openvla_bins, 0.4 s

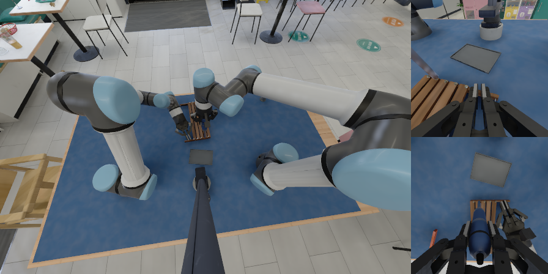R -7 -83 725, 0 43 90, -98 16 -7, 30. L -113 -4 889, 43 89 15, -89 45 -12, 5. Camera 842, 0 -43 -90

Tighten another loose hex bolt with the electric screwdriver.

128 130 133 128 128 128 0 128 128 128 128 128 128 23
